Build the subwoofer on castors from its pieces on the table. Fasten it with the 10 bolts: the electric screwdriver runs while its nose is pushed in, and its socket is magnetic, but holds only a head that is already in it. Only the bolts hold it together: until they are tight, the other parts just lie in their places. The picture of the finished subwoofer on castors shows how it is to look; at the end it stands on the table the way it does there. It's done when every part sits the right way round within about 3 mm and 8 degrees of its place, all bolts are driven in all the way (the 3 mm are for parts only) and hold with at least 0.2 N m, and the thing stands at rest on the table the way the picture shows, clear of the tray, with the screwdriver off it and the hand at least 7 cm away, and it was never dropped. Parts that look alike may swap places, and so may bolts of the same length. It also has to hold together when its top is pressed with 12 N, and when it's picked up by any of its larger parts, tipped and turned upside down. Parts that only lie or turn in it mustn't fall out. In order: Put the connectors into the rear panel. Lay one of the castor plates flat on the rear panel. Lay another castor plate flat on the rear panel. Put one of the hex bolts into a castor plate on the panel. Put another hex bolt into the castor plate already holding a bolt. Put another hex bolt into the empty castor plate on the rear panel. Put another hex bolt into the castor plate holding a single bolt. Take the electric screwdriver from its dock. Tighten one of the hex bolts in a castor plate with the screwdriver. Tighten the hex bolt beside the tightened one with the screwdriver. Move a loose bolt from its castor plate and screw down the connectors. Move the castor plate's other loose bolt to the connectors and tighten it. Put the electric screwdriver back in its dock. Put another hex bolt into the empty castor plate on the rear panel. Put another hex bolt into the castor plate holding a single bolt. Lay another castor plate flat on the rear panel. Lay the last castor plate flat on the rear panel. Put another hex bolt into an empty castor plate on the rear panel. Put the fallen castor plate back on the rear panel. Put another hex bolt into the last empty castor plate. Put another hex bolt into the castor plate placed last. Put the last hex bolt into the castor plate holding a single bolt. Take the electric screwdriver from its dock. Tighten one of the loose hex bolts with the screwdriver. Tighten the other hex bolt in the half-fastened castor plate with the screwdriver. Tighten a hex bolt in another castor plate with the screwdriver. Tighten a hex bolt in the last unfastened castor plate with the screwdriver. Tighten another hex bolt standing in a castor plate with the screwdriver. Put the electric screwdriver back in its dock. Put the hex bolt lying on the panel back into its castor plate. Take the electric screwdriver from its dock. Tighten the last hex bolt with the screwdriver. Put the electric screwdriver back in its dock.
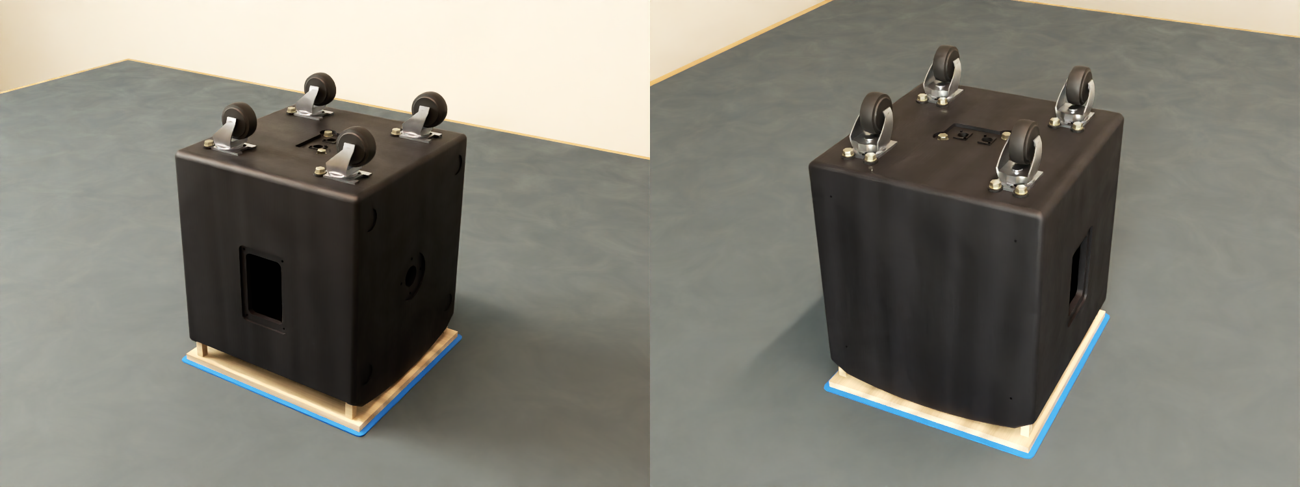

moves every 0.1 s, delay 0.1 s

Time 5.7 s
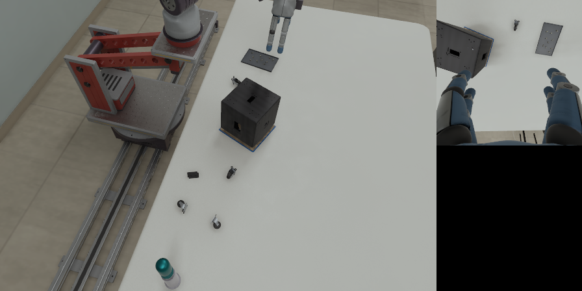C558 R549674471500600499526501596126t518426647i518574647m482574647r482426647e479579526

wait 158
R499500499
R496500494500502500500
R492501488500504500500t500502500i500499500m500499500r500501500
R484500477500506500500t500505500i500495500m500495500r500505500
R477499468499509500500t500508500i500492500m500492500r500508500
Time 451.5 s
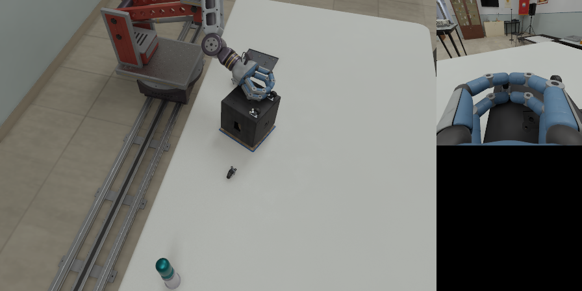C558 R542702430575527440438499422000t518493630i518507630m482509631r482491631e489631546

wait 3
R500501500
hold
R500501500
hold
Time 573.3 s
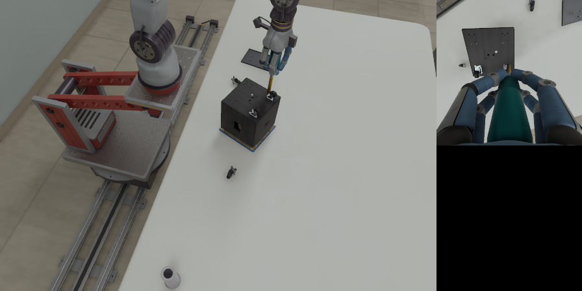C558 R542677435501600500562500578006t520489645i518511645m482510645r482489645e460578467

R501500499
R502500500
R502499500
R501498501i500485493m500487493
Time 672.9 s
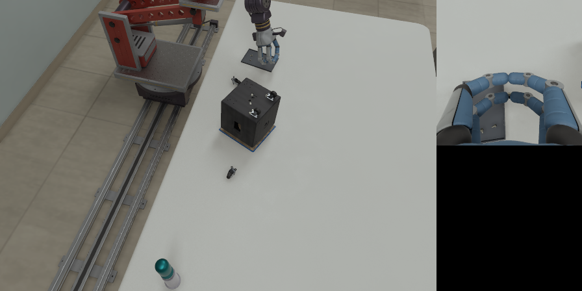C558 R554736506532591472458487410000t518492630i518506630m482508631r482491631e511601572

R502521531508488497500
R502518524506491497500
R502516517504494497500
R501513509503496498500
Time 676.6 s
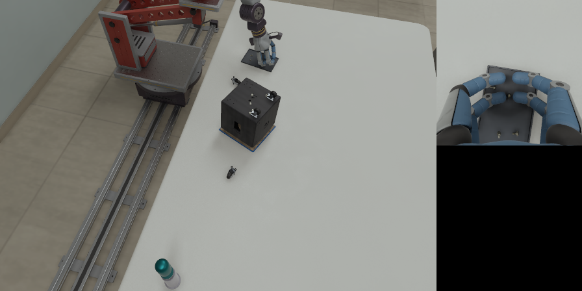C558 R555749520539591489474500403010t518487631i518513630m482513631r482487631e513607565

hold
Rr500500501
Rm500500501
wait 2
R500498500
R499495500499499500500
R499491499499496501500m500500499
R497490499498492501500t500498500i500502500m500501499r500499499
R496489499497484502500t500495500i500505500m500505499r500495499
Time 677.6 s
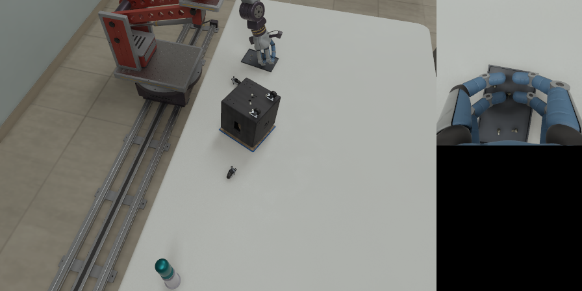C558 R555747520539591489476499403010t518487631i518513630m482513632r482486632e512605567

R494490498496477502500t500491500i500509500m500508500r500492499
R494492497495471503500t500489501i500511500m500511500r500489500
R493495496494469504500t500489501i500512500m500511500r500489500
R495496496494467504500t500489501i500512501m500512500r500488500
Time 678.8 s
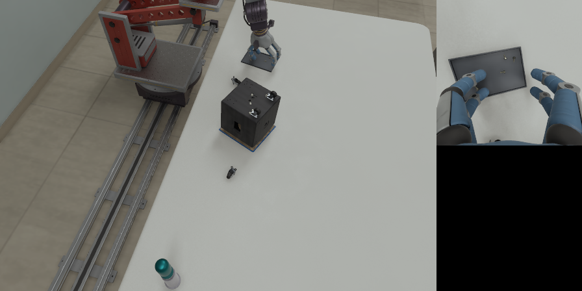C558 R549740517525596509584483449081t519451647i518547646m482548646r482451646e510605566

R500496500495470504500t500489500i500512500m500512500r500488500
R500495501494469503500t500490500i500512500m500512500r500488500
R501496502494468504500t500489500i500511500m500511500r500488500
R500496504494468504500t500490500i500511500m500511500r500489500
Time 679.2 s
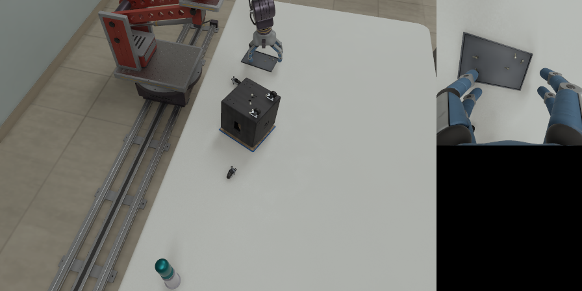C558 R549738517516598510599485492110t519437647i518563647m482563647r482437647e513605567

R501497504494468504500t500495501
R500496505494468504500t500496500
R500497505494469504500
R499497505495472503500
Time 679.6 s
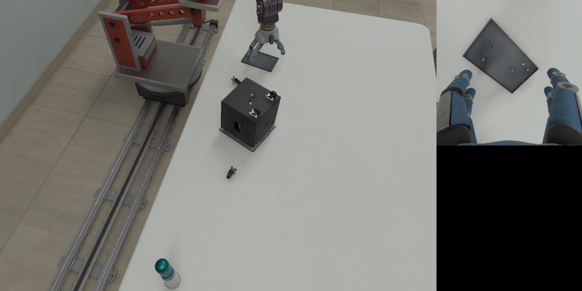C558 R549736519506600506592492538126t519427647i518574647m482574647r482426647e515604570

R499498505496477502500
R499498504497484502500
R499498503497490502500
R499499501499495501500
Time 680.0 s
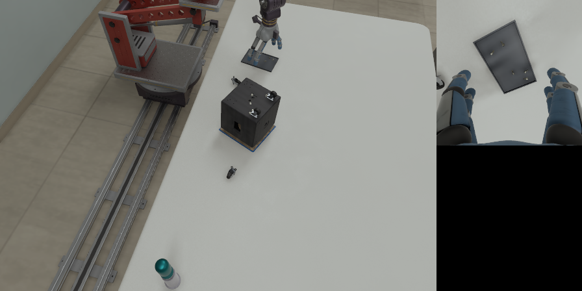C558 R548735520501600501574498567126t519426647i518574647m482574647r482426647e516602574

hold
hold
hold
hold
hold
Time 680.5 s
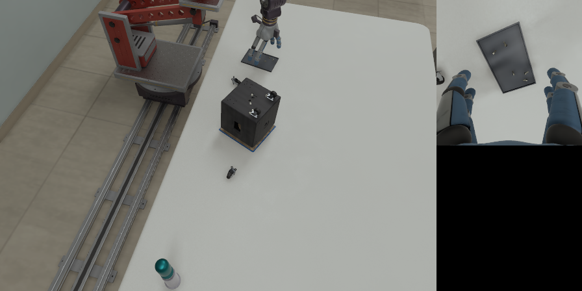C558 R548735521500600500571500571126t519426647i518574647m482574647r482426647e516601574

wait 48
R501500501500502500500
R501500501500506500500
R502500502501512499500t500504500i500496500m500496500r500503500
R502501502502519499500t500507500i500493500m500493500r500507500
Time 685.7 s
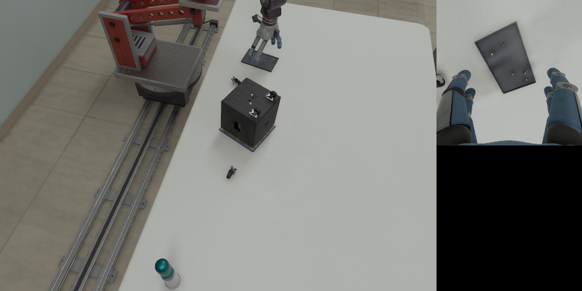C558 R548735521500600500575500566126t519426647i518574647m482574647r482426647e516601574

R503502503503526499500t500510500i500490500m500490500r500510500
R504502503504530499500t500510499i500490499m500490499r500510499
R505502503504531499500t500509499i500490499m500489499r500510499
R505502503504531499500t500507500i500490500m500489500r500510500
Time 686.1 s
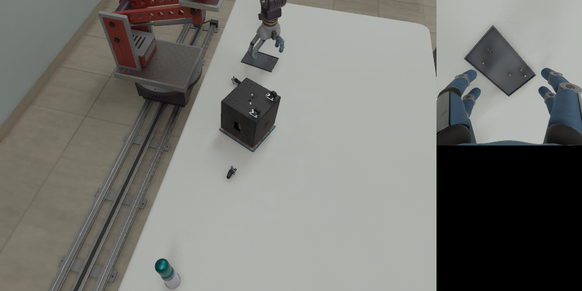C558 R550736522503600504594496534108t519438647i518562647m482562647r482438647e517602573

R505502503503531499500t500506500i500490500m500489500r500511500
R505502502503531498500t500506500i500489500m500489500r500511500
R505502501504532498500t500507500i500489499m500489498r500512498
R504502500504533498500t500507500i500489494m500489493r500512493
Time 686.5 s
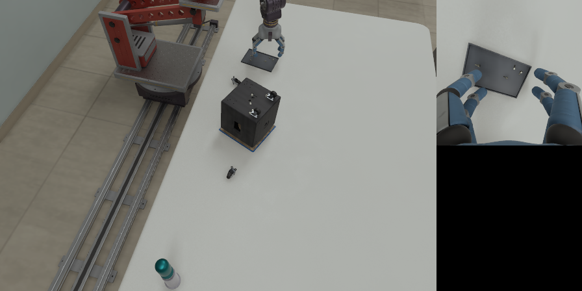C558 R552737524507599507599493488087t519446646i518549647m482549646r482451647e517602573

R504502500504533499500t500508500i500489490m500488489r500512489
R504502499504533499500t500508498i500489486m500489486r500511486
R504502498504533499500t500509494i500490489m500490490r500510490
R503502498504533499500t500509491i500490493m500490494r500510494
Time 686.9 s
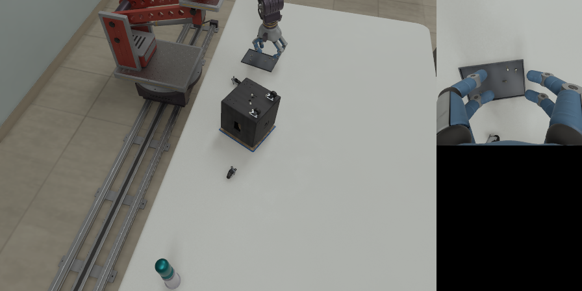C558 R554738523513599508582494443062t519456645i518534635m482533634r482467634e516603572

R503502498504533499500t500509488i500490497m500490498r500510498
R502502498503533498500t500509490i500490500m500489500r500511500
R502502498503533498500t500509493i500489500m500489500r500511500
R501502498504533499500t500508497i500489500m500488500r500511500
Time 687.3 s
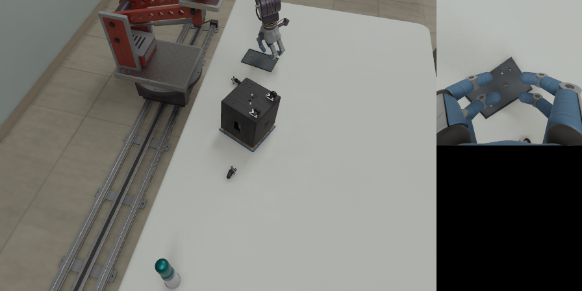C558 R555738522518598505546496411039t519468632i518523631m482522631r482478631e516603571

R501502497504533499500t500507499i500495500m500495500r500505500
R501502496504533499500t500506500i500495500m500495500r500505500
R500502497503532499500t500506500i500496500
R499502497503530499500t500508500
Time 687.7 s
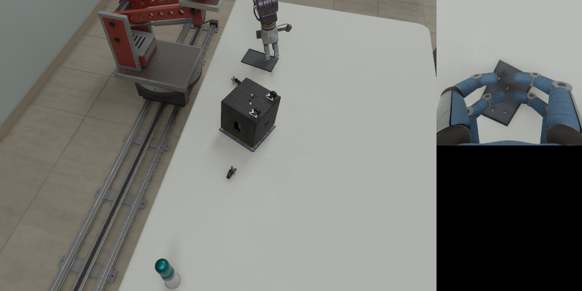C558 R556739521521598502500502400022t519477631i518515631m482513631r482486631e515603571

R498503498503527499500
R499507498503523499500t500506500
R499511500502517499500t500505500
R499514500501510499500t500500499i500499500m500499500r500501500
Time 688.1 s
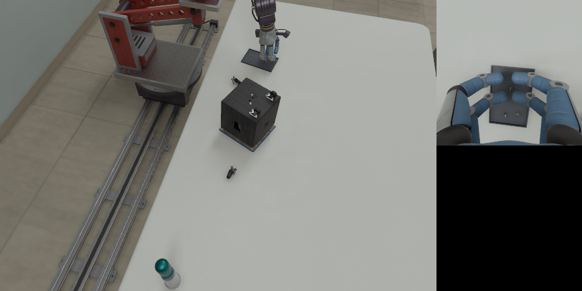C558 R555741520523597498464506407011t519485631i518512631m482512631r482488631e515603571

R499513500500504500500t500502499i500495498m500495498r500505498
R500510500500501500500t500505497i500491495m500491495r500509495
R500506500t500507496i500490494m500490494r500510494
Rt500501501i500504502m500504502r500496502
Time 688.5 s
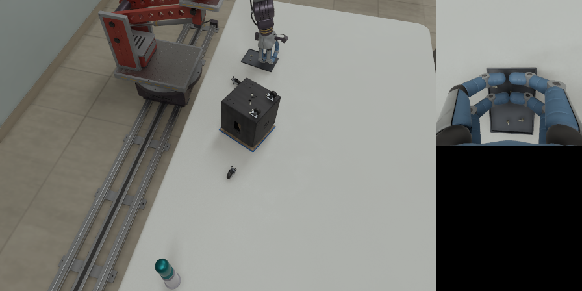C558 R555746520523597497458507410001t519489629i518506628m482507628r482493628e516606568

Ri500507504r500495503
hold
hold
hold
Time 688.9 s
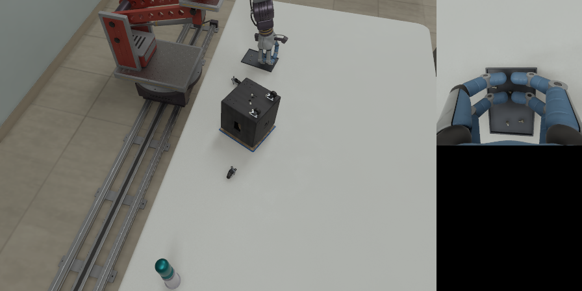C558 R555746520523597497458507409007t519488630i518511631m482511631r482489630e516606568

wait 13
R500501500
R500503500
R500505500499500500500
R501505499
R501504500
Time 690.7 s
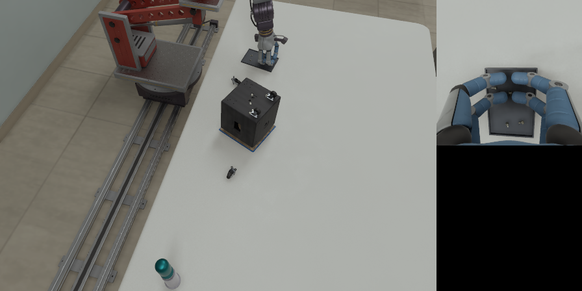C558 R555748520523597496458506409007t519488630i518511631m482512631r482489631e517607567

R500504500
hold
R500502500
R500501500
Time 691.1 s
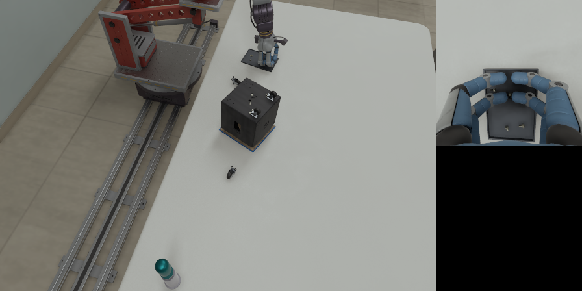C558 R555749520523597496458506409007t519488630i518511631m482512631r482489631e517608566

hold
hold
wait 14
Rt500504500i500496500m500496500r500503500
Rt500506500i500495500m500495500r500505500
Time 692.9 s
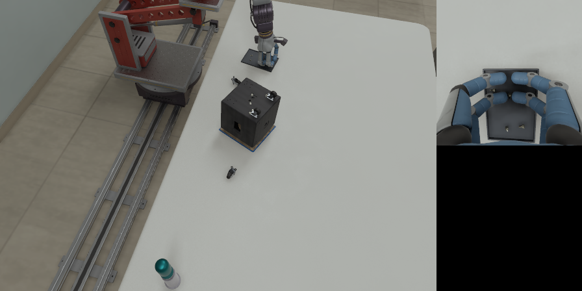C558 R555749520523597496458506409007t519488630i518511631m482512631r482489631e517608566

Ri500495500m500495500
Rt500504500i500495500r500502500
Rt500499499i500499498m500498498r500502498
Ri500499498m500498498
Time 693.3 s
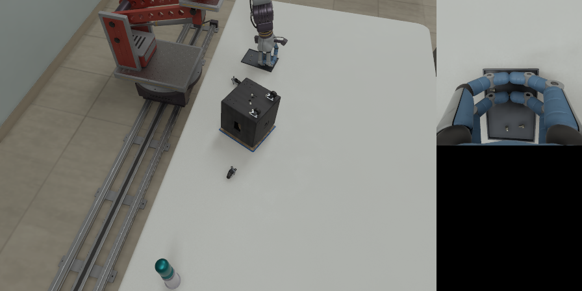C558 R555749520523597496458506409000t519494631i518507632m482509632r482491632e517608566

hold
hold
hold
hold
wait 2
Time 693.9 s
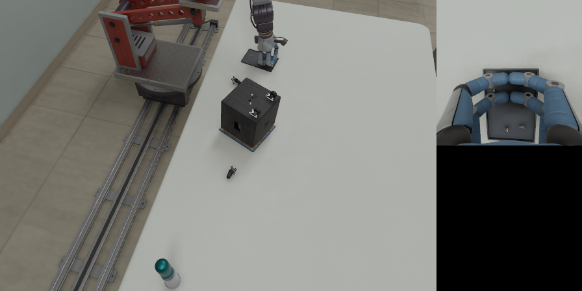C558 R555749520523597496458506409000t519492630i518507630m482509631r482491631e517608566

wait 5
Ri500501500m500499499r500501499
Rt500498500i500503500m500501499r500499499
Rt500497501i500504501m500502500r500498500
Rt500497501i500504501m500503500
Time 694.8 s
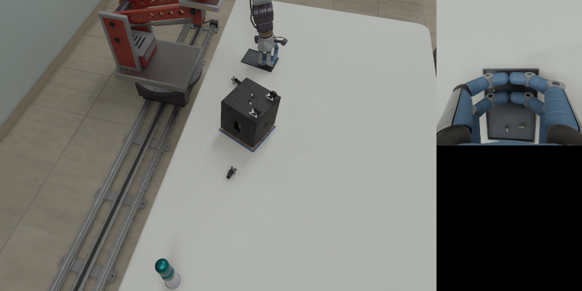C558 R555749520523597496458506409001t519491630i518508630m482509630r482491630e517608566

hold
Rt500499500r500499500
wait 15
R500500500500499500500
R501500500500494499500
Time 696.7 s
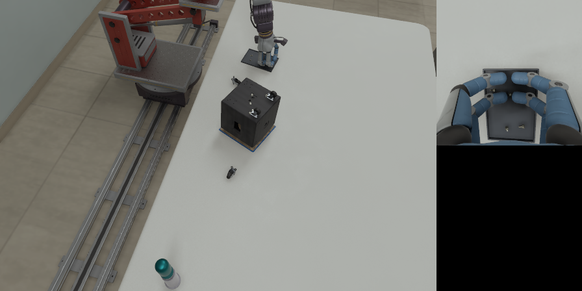C558 R555749520523597496458506409007t519489630i518511631m482512630r482489630e517608566

R501500500500490499500
R500500500500492500500
hold
R500500500
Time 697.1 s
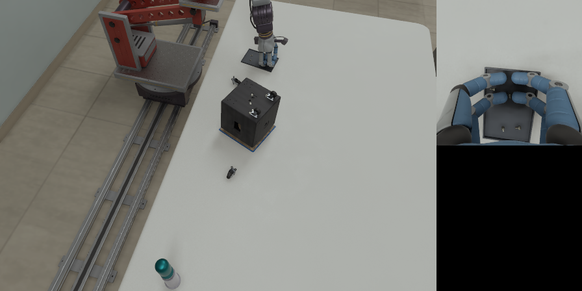C558 R555749520524597498467506406007t519489630i518512631m482512630r482489630e517609566

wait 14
Rt500502500i500498500m500498500r500502500
Rt500505500i500495500m500495500r500505500
Ri500495500
Rt500504500i500495500m500495500r500505500
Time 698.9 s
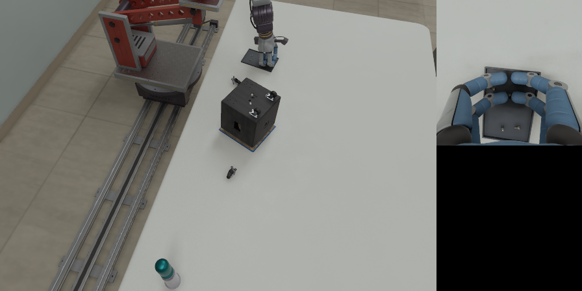C558 R555749520524597498468506406004t519491630i518510631m482510630r482490630e517609566

Rt500499500i500499499m500499499r500502499
Rt500499499i500499498m500498498
Ri500499498
Rr500502498
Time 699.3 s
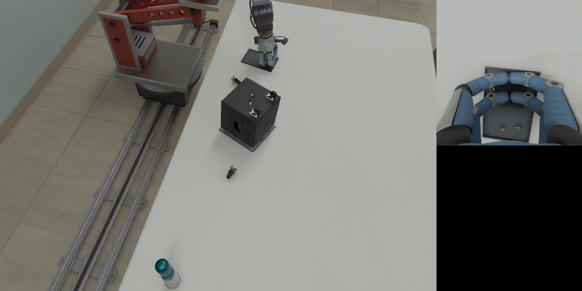C558 R555749520524597498468506406000t519492630i518507630m482509631r482492631e517608566

hold
hold
hold
hold
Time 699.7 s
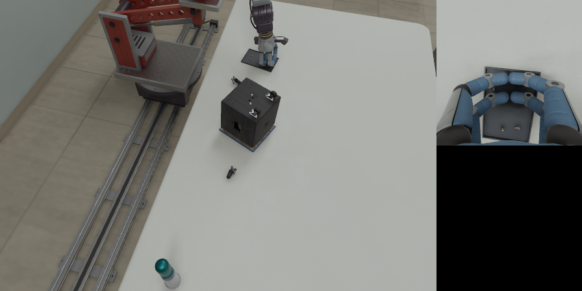C558 R555749520524597498468506406000t519492630i518507630m482509631r482491631e517609566

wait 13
Rm500497499r500503499
R500498500t500502499i500497498m500495497r500505497
R500495500
R500490500
R500485498499501499500i500497499
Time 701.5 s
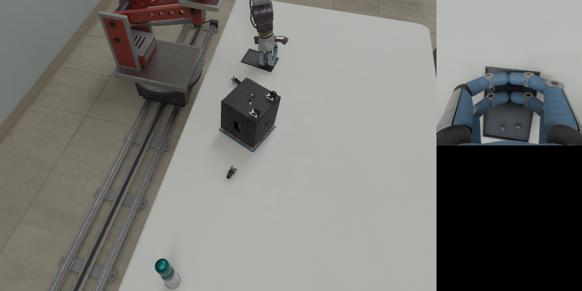C558 R555748520524597498468506406000t519493629i518506629m482509630r482491631e517608566

R499478494496503499500
R499472488493506499500
R498467482490509499500
R496464476488511498500
